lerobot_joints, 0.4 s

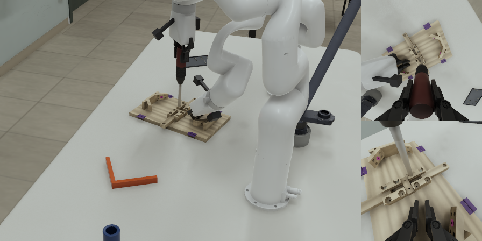R joints 63 25 6 122 -48 65 149, 335 -3 42, 49 -51 -71, -73 -69 -1, 11. L joints 14 8 35 107 -5 65 94, 409 -43 238, 1 -1 -100, 69 -72 1, 34. Camera 65 1464 896, 19 -84 -51, -97 -24 4
{"right_j1.pos": 62.7, "right_j2.pos": 25.4, "right_j3.pos": 5.8, "right_j4.pos": 122.2, "right_j5.pos": -47.7, "right_j6.pos": 65.0, "right_j7.pos": 148.9, "right_grip.pos": 13, "left_j1.pos": 13.6, "left_j2.pos": 8.3, "left_j3.pos": 35.2, "left_j4.pos": 107.1, "left_j5.pos": -5.1, "left_j6.pos": 65.4, "left_j7.pos": 94.3, "left_grip.pos": 38}

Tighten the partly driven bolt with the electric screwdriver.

{"right_j1.pos": 62.6, "right_j2.pos": 25.9, "right_j3.pos": 5.7, "right_j4.pos": 122.7, "right_j5.pos": -48.0, "right_j6.pos": 64.2, "right_j7.pos": 149.4, "right_grip.pos": 13, "left_j1.pos": 13.5, "left_j2.pos": 8.3, "left_j3.pos": 35.1, "left_j4.pos": 109.0, "left_j5.pos": -5.1, "left_j6.pos": 63.5, "left_j7.pos": 94.2, "left_grip.pos": 0}
